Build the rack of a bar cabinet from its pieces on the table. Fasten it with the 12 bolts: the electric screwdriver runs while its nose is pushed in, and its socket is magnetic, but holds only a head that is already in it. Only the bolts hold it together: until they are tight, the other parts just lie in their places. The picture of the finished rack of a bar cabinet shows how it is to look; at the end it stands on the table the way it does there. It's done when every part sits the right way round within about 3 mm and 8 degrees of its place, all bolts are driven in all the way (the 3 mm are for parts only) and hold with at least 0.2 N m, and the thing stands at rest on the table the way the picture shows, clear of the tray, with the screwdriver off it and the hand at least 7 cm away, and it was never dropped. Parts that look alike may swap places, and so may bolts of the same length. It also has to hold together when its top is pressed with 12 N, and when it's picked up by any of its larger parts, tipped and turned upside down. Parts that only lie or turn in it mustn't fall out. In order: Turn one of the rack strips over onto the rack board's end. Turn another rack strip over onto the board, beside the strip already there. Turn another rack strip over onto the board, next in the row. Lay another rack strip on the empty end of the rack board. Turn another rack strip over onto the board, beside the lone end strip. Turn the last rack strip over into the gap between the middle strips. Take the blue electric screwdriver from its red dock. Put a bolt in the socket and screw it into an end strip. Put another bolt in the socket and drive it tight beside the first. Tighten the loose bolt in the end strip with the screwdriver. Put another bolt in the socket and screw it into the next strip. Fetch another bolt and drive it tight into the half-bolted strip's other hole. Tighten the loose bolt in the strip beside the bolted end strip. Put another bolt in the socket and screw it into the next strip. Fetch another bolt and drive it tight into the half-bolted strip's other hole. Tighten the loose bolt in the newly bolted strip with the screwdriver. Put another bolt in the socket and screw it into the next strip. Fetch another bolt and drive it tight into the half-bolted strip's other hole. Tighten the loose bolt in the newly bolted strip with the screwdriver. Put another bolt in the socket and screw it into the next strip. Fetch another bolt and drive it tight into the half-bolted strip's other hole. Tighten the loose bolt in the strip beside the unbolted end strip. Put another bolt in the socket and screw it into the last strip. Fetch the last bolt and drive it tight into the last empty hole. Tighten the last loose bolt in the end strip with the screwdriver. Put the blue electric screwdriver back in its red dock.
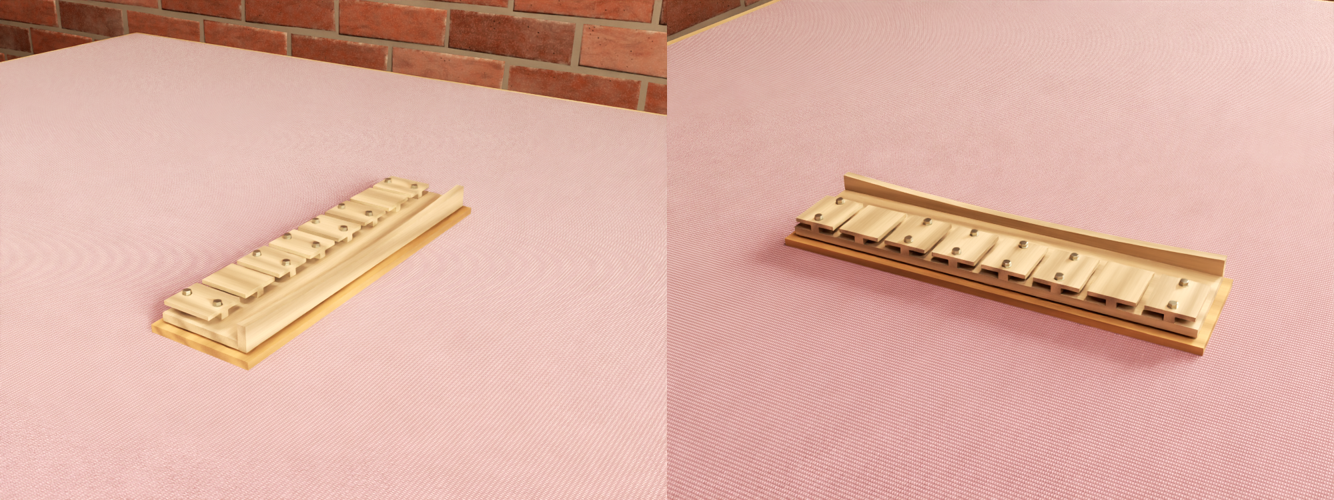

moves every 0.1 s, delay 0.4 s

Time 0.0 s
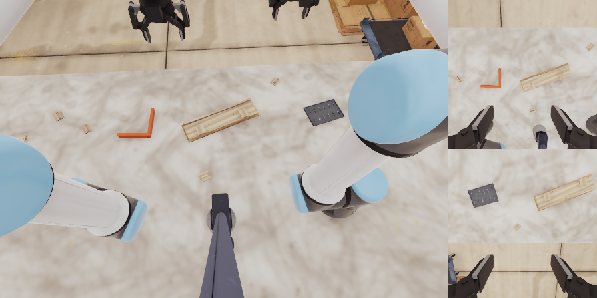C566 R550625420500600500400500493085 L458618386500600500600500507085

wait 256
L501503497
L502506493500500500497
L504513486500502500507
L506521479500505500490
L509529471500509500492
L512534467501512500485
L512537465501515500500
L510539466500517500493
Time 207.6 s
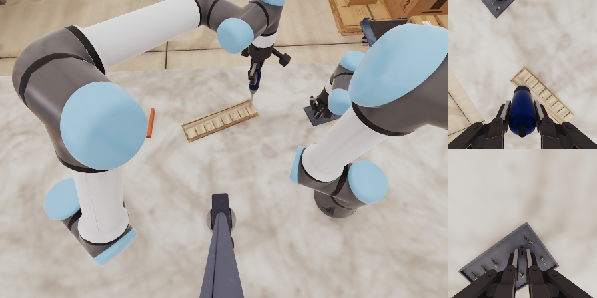C566 R599707383500600500405500530010 L526660390500600500464500407036

R500501500
hold
hold
hold
hold
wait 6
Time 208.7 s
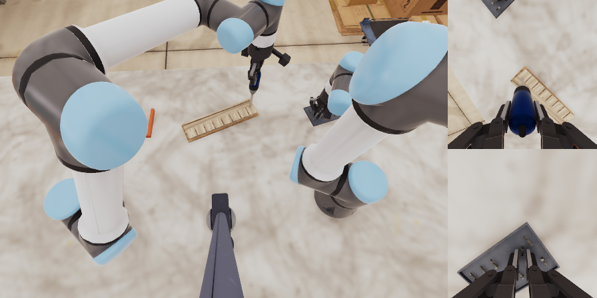C566 R599707383500600500405500530010 L526660390500600500464500407036

hold
hold
hold
hold
hold
hold
R500501500500500500495
R500501501500500500495
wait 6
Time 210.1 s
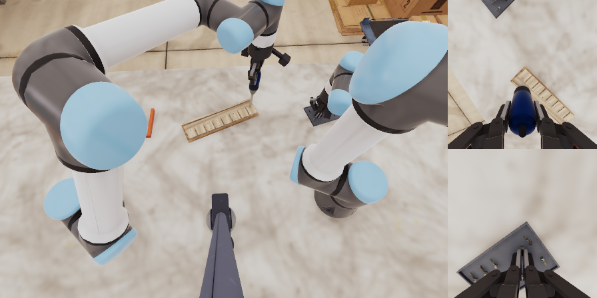C566 R599707383500600500405500530002 L526660390500600500464500407036

R500499500 L498501499500500499500
R500496500 L495501497501500498500
R499490500499500501500 L491501496502500495500
R499483501498501502500 L486502494503500493500
R493479503495504503500 L484502493504500491500
R484479505491508506500 L483502492504500491500
R476481508488510509500 L483503493504500491500
R470483510486512511500 L484504493504500491500
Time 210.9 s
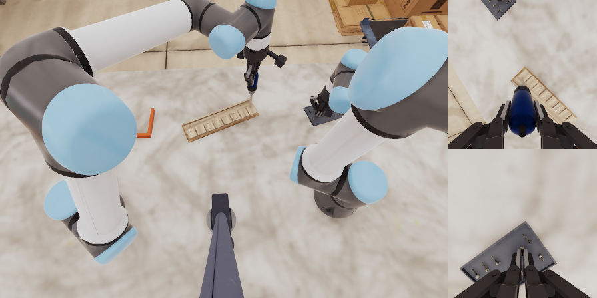C566 R599704383499600499405499530002 L523660389506600503464505407036

R467486511485513512500 L484504493504500492500
R468489511484513512500 L485504493504500492500
R469491512484513513500 L485505494503500492500
R470492512484513513500 L488505495503500493500
R469492511484513513500 L491502496502500496500
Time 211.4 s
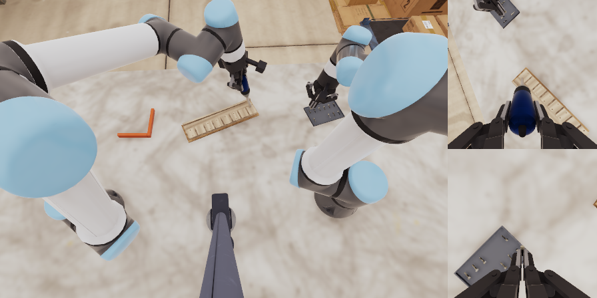C566 R587694387483597481412494547002 L514662385527596512467521408036

R468491511484513513500 L494496497
R469492512485513512500 L499487498500500500500
R469493513486513512500 L504478498501500499500
R471494512488511510500 L511472498503499499500
R476495509491508508500 L520468499504499499500
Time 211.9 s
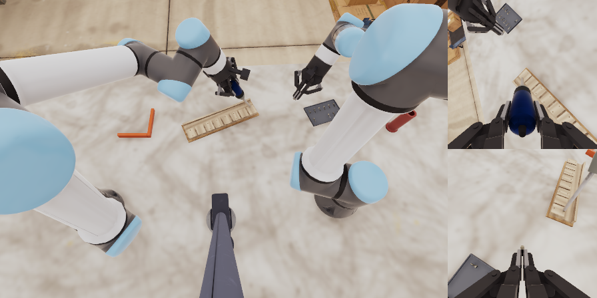C566 R570688393457582462427494568002 L508664382539590518471531410036

R483496506494505506500 L527468500504500499500
R489498504496503504500 L530469501505499498500
R493499502 L529473501504499498500
R497500501500501501500 L526478502503500498500
R499500500 L520488504
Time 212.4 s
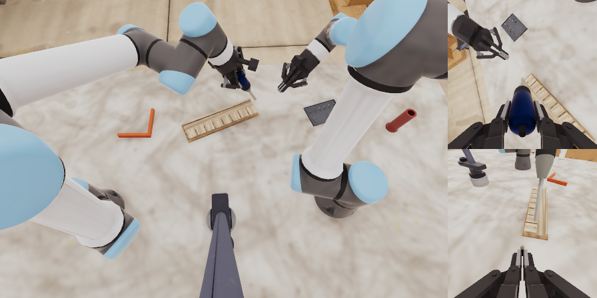C566 R555685398437564456442500582002 L514650381539589522472535411036

L512499504501500499500
L505503502
L501502501
hold
L500499500
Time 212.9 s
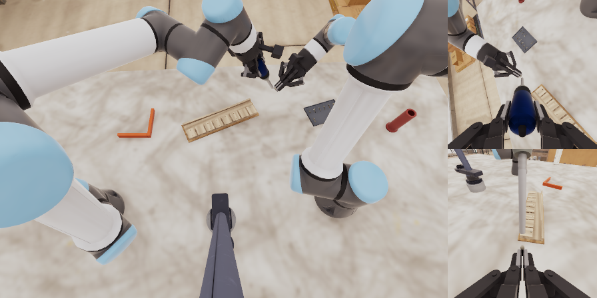C566 R553684399435561456444500583002 L528640383540587527473540412036

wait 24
L502502502
L504505504
L504505503
R500499500 L503503501500500500500
L501502501
